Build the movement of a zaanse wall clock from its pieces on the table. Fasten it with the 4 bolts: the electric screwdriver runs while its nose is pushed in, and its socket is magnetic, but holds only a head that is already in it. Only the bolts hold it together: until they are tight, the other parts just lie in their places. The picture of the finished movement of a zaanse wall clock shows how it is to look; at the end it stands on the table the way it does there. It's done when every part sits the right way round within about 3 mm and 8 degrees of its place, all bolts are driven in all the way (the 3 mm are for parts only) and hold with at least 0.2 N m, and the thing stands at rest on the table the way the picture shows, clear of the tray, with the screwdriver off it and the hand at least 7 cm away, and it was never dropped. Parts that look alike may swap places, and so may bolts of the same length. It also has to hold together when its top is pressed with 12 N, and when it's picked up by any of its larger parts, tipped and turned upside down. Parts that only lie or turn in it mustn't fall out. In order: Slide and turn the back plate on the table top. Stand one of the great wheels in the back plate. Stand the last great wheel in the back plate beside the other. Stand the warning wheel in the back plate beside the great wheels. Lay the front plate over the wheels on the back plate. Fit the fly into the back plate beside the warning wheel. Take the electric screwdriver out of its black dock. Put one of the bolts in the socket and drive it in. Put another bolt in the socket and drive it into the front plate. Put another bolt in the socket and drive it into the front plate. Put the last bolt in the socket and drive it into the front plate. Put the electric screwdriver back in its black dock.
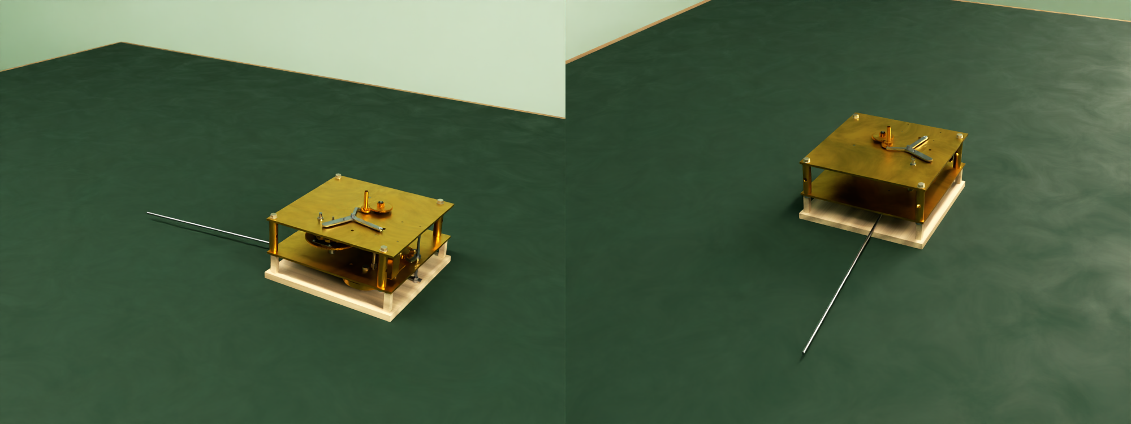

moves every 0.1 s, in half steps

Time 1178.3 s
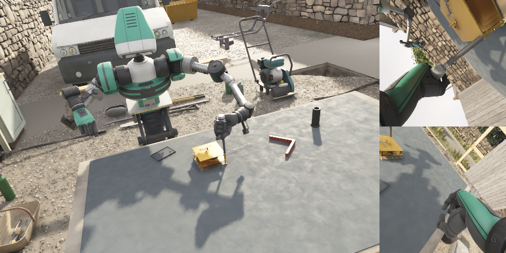C528 R369641518500600500559500419003t517534606i518560608m507543574r490540566l479539559e314647585 L512650499475503403597494475000t535435602i520462568m505463568r490468564l478469561e522615612

hold
hold
hold
Lt498495498
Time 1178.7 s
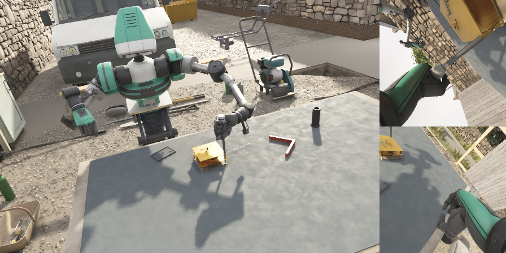C528 R369641518500600500559500419003t517534606i518560608m507543574r490540566l479539559e314647585 L511650499475503403597494475000t535435602i520462568m506463568r491468564l478469561e522615612

hold
Lm500494489
Lr500490491
hold
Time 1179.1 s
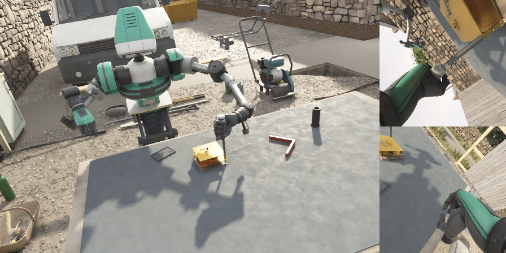C528 R369641518500600500559500419003t517534606i518560608m507543574r490540566l479539559e314647585 L511650499475503403597494475000t535435603i520462568m506463568r491468564l478469561e522615612

L500510502t499495496
hold
L500510502
Lm499493489r499490491
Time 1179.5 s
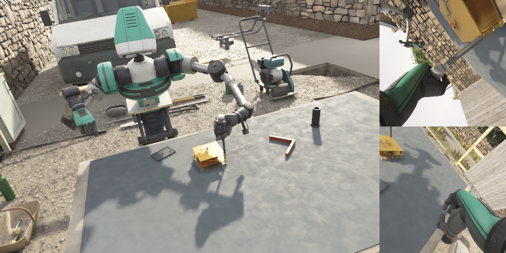C528 R369641518500600500559500419003t517534606i518560608m507543574r490540566l479539559e314647585 L512651499475503403597494475000t535435602i520462568m506464568r491468564l478469561e522615612

L500510502
hold
Ll500489487
hold
hold
Lm500493489r498491491
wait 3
L500508502
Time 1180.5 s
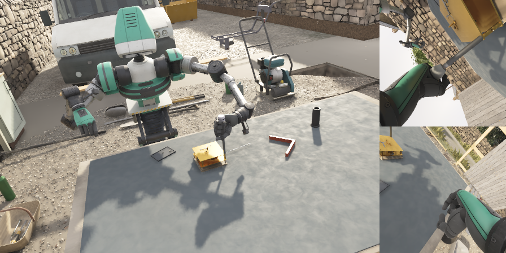C528 R369641518500600500559500419003t517534606i518560608m507543574r490540566l479539559e314647585 L511651499475503403597494475000t535435602i520462568m505463568r490468564l478469561e522615612

L500502502
L501496502r499490491l499489487
L501494502
L500490502t498496497m501493489
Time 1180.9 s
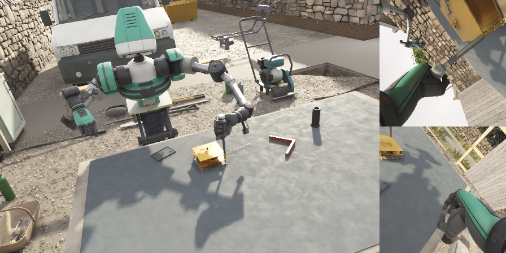C528 R369641517500600500559500419003t517534606i518560608m507543574r490540566l479539559e314647585 L512650499475503403597494475000t535435602i520462568m505463568r491468564l478469561e522615612

L500478502
R498498501 L500472502
L500476502r499490491
hold
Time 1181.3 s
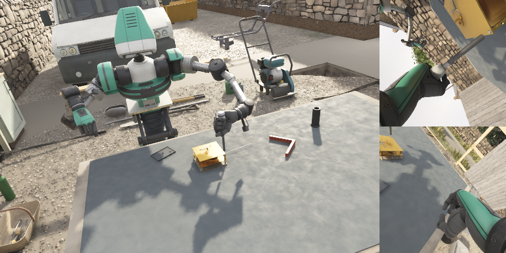C528 R369641518500600500559500419003t517534606i518560608m507543574r490540566l479539559e314647585 L511646499475502403597494475000t535435601i520462568m506463568r491468564l478469561e523613613

Lm500493489
hold
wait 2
Lm499493489
L500498500t499496498
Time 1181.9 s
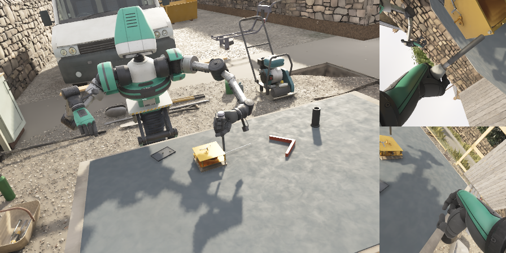C528 R369641517500600500559500419003t517534606i518560608m507543574r490540566l479539559e314647585 L511646499475502403597494475000t535435601i520462568m505463568r491468564l478469561e523613613

hold
hold
Li500494488
hold
hold
hold
Li501494488
Lm500493489
hold
hold
hold
hold
hold
hold
hold
hold
Lm501493490
Li502494488
hold
hold
hold
Lm500493489
hold
Li501494488
Lt499495497m499493489
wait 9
Li500494488m500493489
hold
hold
hold
hold
Li501494488
hold
hold
hold
hold
Lt498496497
hold
hold
hold
Lm501494489
hold
hold
Li502494488
hold
Lt499496498
Lm500493489
hold
hold
hold
Li501494488m499493489
hold
hold
hold
hold
Lt499496497
hold
hold
hold
Li500494488
hold
hold
hold
Lm500493489
hold
hold
Li501494488
hold
hold
hold
Lt499496498
Lm501493489
hold
hold
hold
Li502494489
L500494502
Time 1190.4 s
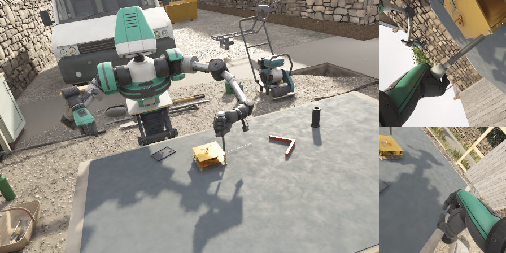C528 R369641517500600500559500419003t517534606i518560608m507543574r490540566l479539559e314647585 L511646499475502403597494475000t535435602i520462568m506463568r491468564l478469561e523613613

L500490502m500494489
L500482500
L500478500
L500474502m499493489
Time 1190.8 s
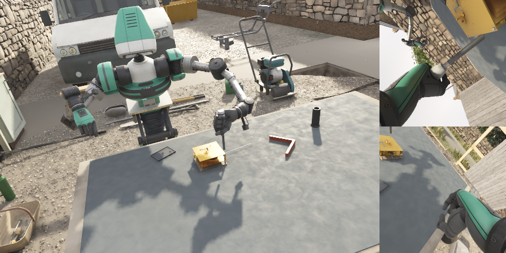C528 R369641517500600500559500419003t517534606i518560608m507543574r490540566l479539559e314647585 L512644499475502403597494475000t535435602i520462568m506464568r491468564l478469561e524612614

L500474502i501494488
L500476502
L500480500
L500486500
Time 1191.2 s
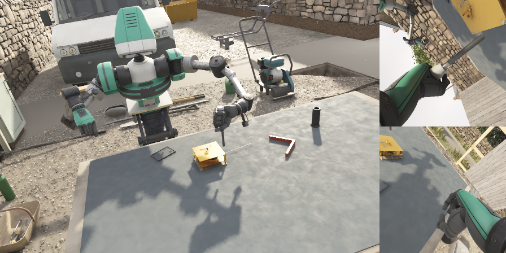C528 R369641517500600500559500419003t517534606i518560608m507543574r490540566l479539559e314647585 L512639499475502403597494475000t535435602i520462568m505463568r491468564l478469561e524609615

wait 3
Li500494488
hold
Lt498496497
hold
B501501500
Lm500493489 B506507500
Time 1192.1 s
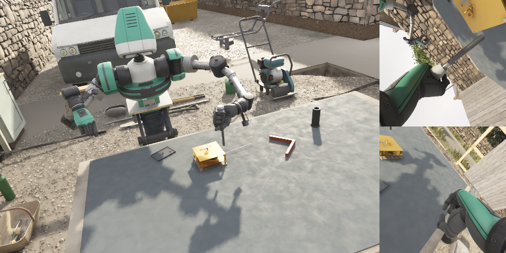C528 R369641517500600500559500419003t517534606i518560608m507543574r490540566l479539559e314647585 L512639499475502403597494475000t535435601i520462568m505463568r491468564l478469561e525609615

Lt499496498 B514518499
B523530498
Li501494488 B528537498
B530539499
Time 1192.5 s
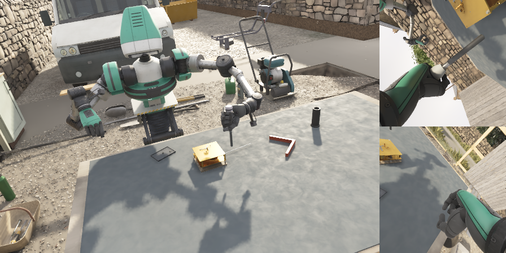C528 R381641513500600500559500419003t517534606i518560608m507543574r490540566l479539559e326647580 L523639494475502403597494475000t535435602i520462568m505463568r491468564l478469561e537609609

L502498500500500500500 B527536499
B522528499
Lm501493489 B513517499
hold
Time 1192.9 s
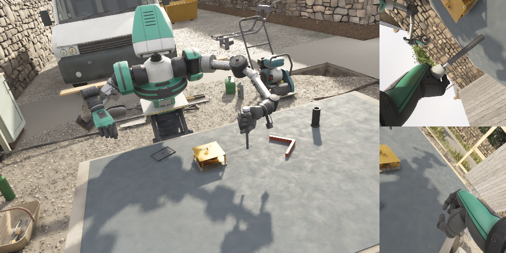C528 R395641507500600501558501419003t517534606i518560608m507543574r490540566l479539559e339647575 L538639487474502403596494474000t535435602i520462568m506463568r491468564l478469561e550609604

Li502494489
hold
hold
R504500499
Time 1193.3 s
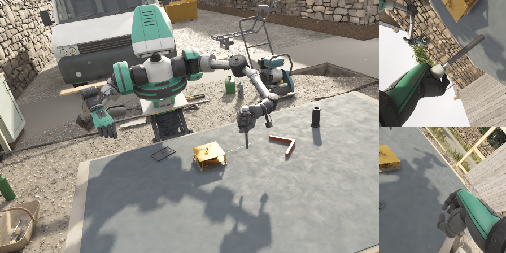C528 R394641507500600500558500419003t517534606i518560608m507543574r490540566l479539559e339647575 L536638488474502403596494474000t535435602i520462568m506463568r491468564l478469561e551609604

Lm500493489
Lr499491490
hold
Li501494488m499493489
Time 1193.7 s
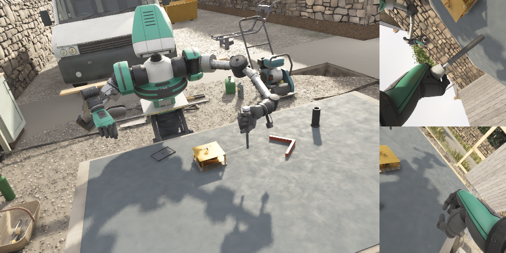C528 R395641507500600500558500419003t517534606i518560608m507543574r490540566l479539559e340647575 L537639488475502403596494474000t535435602i520462568m506463568r491468563l478469561e551609604

hold
Lr499490491
hold
hold
hold
hold
hold
Li500494488
hold
hold
hold
hold
Lm500493489
Li501494488
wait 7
Lm501493489
Li502494489
hold
Lr499490492
hold
Lm500493489
hold
Lt499495497i501494488
Lm499493489r499490491
hold
hold
hold
hold
hold
hold
Li500494488
hold
hold
hold
hold
hold
Lm500493489
Li501494488
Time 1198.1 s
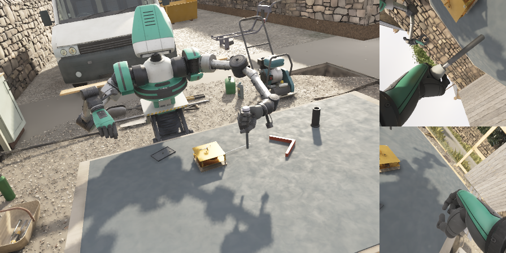C528 R395641507500600500558500419003t517534606i518560608m507543574r490540566l479539559e339647575 L537639488475502403596494474000t535435602i520462568m505463568r491468564l478469561e551609604

R503500503500496502500
R509504506500492502500
R518506509499486504500 Lr499491491
R526510511500480506500
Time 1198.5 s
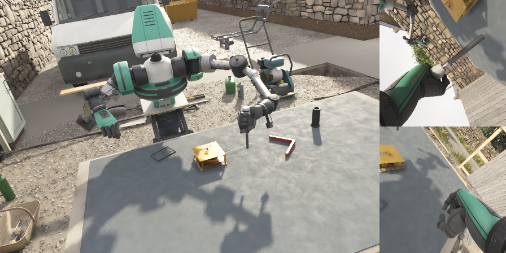C528 R397642508498600500564501423003t517534606i518560608m507543574r490540566l479539559e340647574 L537639488475502403596494474000t535435602i520462568m505463568r491468564l478469561e551609604

R532512510499472510500
R536516511499466512500
R540518514499462512500
R541518519499462510500 Lt499496497
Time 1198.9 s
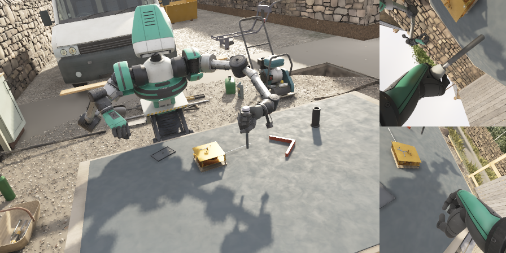C528 R405645511490599498580507441003t517534606i518560608m507543574r490540566l479539559e343647571 L537639488475502403596494474000t535435602i520462568m505463568r491468564l478469561e551609604

R539516518499464510500
R537514518499464510500 Li502494488m501493489
R537516518498462510500
R537516518498462510500
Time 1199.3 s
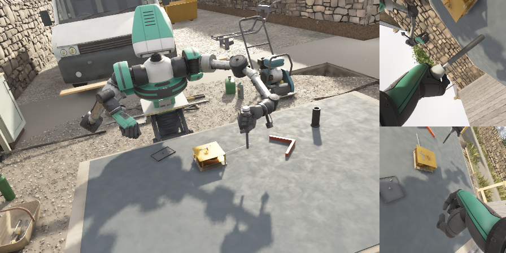C528 R412649514483598493592513464003t517534606i518560608m507543574r490540566l479539559e346647568 L537639488475502403596494474000t535435601i520462568m506463568r491468564l478469561e551609604

R534516519498462510500 Lt498496498
R534514521498462510500
R534514521498462510500 Lm500493489
R534512521498464510500e514490485 Li501494488
